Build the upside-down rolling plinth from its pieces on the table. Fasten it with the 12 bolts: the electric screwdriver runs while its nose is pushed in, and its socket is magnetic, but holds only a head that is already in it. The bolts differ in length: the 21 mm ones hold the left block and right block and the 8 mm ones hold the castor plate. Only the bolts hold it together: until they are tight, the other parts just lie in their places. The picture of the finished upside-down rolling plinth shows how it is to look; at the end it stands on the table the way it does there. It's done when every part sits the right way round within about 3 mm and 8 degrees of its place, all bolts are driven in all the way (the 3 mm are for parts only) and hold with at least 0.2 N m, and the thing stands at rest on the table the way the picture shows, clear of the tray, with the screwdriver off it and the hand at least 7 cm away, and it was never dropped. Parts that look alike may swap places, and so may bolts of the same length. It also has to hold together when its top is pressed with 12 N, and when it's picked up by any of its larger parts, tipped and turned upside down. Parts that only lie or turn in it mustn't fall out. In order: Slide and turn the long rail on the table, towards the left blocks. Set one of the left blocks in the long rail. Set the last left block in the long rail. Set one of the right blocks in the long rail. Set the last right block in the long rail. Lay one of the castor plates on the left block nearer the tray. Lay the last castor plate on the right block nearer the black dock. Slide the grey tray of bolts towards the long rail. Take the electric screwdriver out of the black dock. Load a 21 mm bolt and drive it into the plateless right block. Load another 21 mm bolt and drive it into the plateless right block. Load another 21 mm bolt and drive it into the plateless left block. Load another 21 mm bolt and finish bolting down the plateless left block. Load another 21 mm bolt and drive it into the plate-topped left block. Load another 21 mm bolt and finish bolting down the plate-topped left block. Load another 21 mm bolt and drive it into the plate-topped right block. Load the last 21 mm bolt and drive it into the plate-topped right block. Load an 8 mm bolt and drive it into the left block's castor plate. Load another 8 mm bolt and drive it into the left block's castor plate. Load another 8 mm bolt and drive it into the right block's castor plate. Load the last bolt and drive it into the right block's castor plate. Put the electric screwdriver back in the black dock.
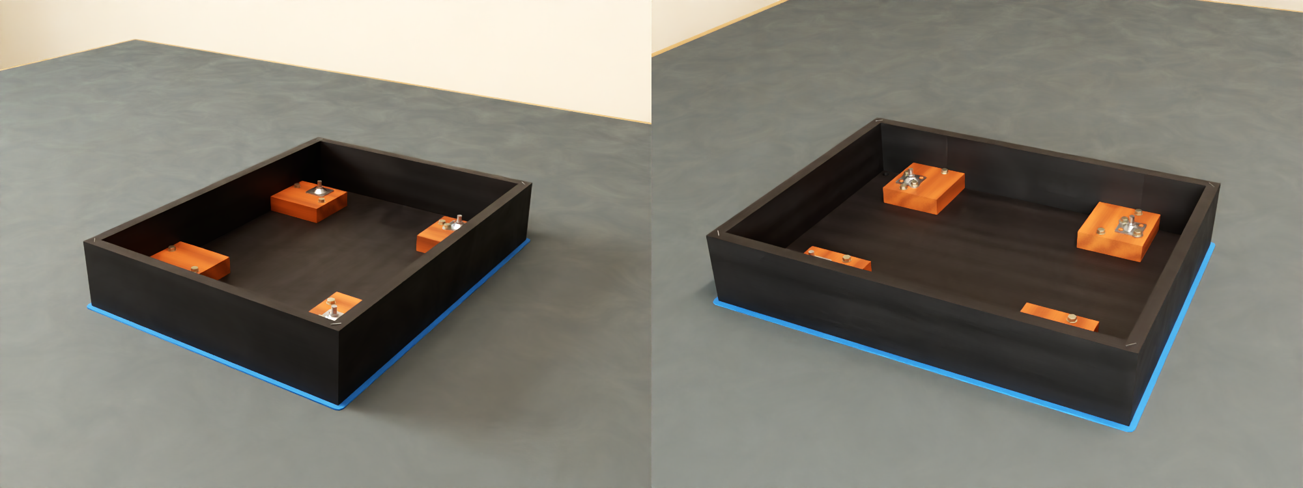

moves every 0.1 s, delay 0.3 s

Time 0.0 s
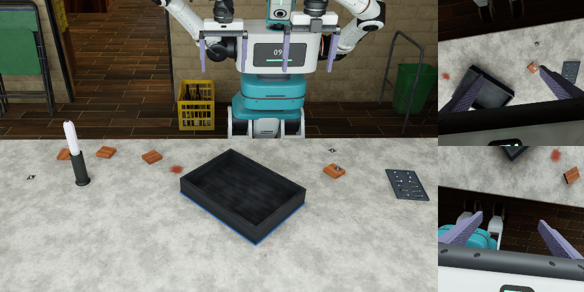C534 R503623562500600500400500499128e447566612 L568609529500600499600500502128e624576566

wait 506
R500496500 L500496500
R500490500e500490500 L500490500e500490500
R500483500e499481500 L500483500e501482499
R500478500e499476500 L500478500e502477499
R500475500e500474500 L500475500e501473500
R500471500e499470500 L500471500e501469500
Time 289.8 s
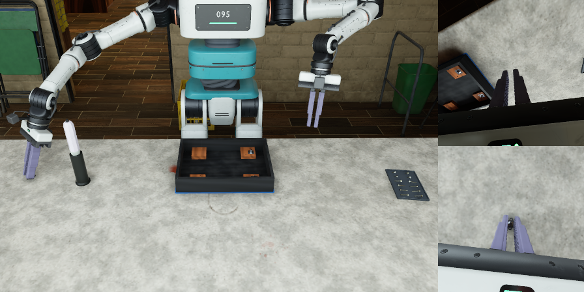C534 R340688494471591471429500571013e378609586 L578656524493596473597500476011e633575594

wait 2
R500500500500500500497
hold
R500500500500500500497
hold
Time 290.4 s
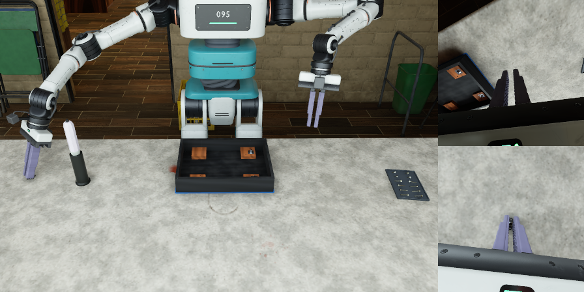C534 R340688494471591471429500571005e378609585 L578656524493596473597500476011e633575594

hold
R500500500500500501505
hold
R500500501500500500500
hold
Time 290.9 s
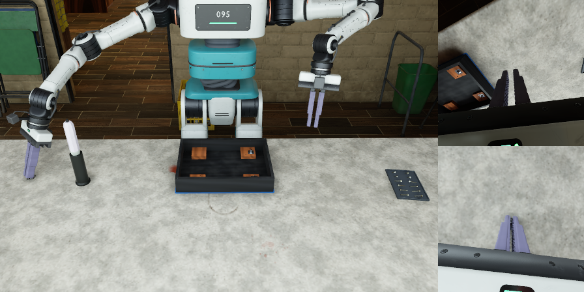C534 R340688494471591470429500571005e378609586 L578656524493596473597500476011e633575594

R500500500
hold
hold
hold
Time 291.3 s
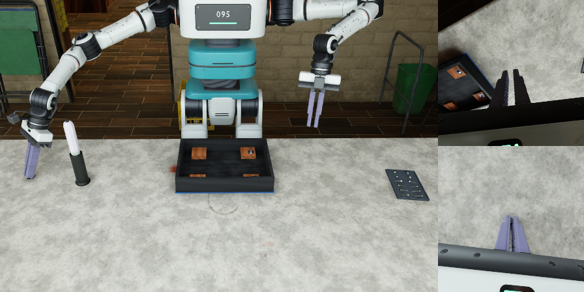C534 R340688494470591470429500571005e377609586 L578656524493596473597500476011e633575594

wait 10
R500495500
R500486500
R509482504
R525485509
R537491514
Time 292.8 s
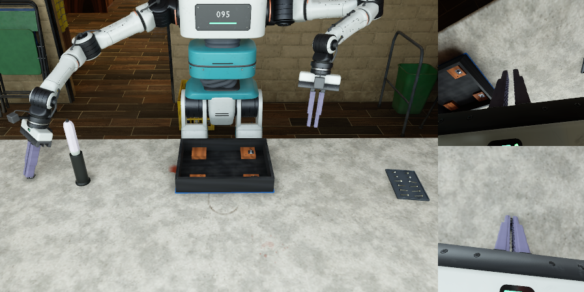C534 R340686494470591471429500571005e377609586 L578656524493596473597500476011e633575594

R545496517
R548499519
R549499519
R549500519
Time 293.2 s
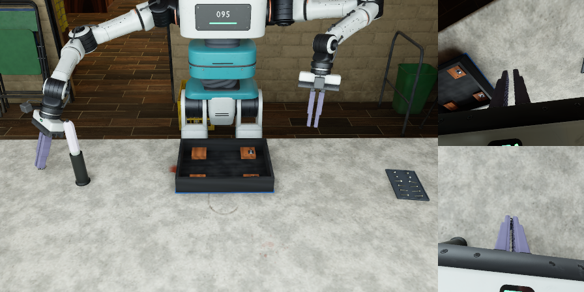C534 R352680499469590470429500571005e373605592 L578656524493596473597500476011e633575594

R550501519
R549500519
R549499518
R549499518
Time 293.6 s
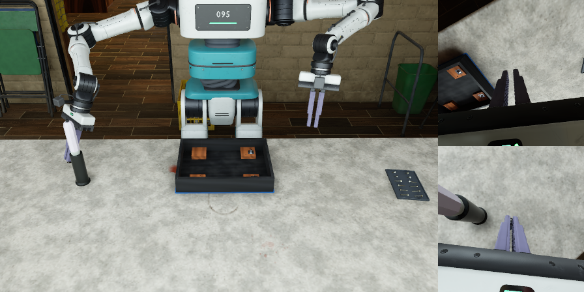C534 R374680507470590470429500571005e371604597 L578656524493596473597500476011e633575594

R549500519
R549500519501499500500
R549499518e510510483
R547499518
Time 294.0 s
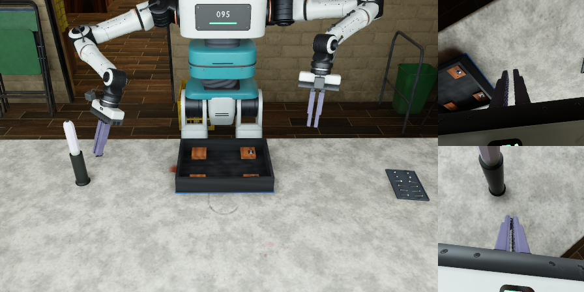C534 R399679517470590470429500571005e372607595 L578656524493596473597500476011e633575594

R545499517
R537503515
R525508510
R513511505
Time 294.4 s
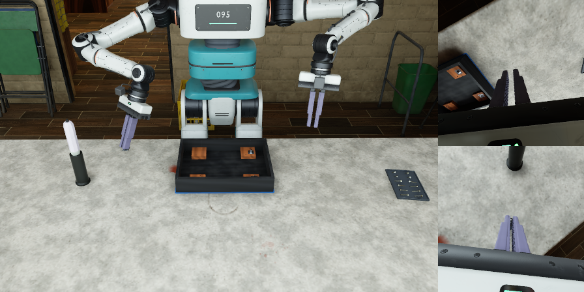C534 R417679524470591470429500570005e376611589 L578656524493596473597500476011e633575594

R505512502
R501510500
R500506499
R500503500
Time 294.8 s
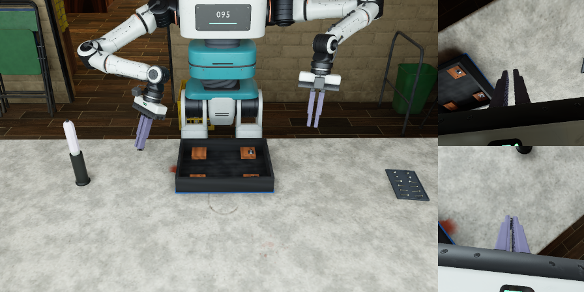C534 R427682528470591470429499570005e381616584 L578656524493596473597500476011e633575594

hold
hold
hold
hold
